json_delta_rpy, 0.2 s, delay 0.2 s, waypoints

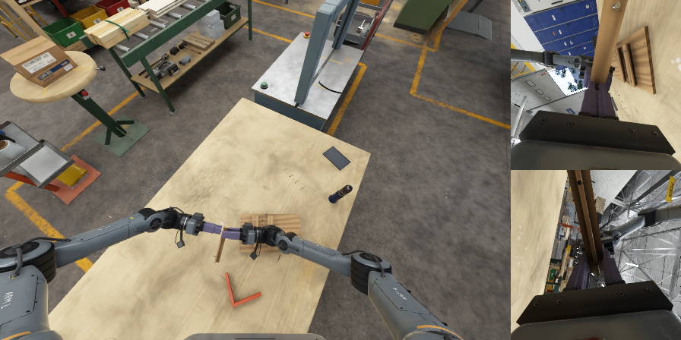R 298 129 162, 5 99 16, -48 -12 87, 28. L 309 156 174, -18 -96 -21, 47 11 -87, 6. Base. Head 0 64. Camera 222 0 930, 44 0 -90, 0 -100 0

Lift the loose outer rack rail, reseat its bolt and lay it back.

{"right": {"position": {"x": 0.7, "y": -2.0, "z": 0.6}, "rotation": {"roll": 0.0, "pitch": 0.1, "yaw": -0.3}, "grip": 0.00}, "left": {"position": {"x": 0.3, "y": 1.2, "z": -0.5}, "rotation": {"roll": 0.1, "pitch": -0.4, "yaw": -0.3}, "grip": 0.00}, "base": {"forward": 0.1, "left": 0.1, "turn_left": 0.0}, "head": {"pan": 0.1, "tilt": 0.0}}
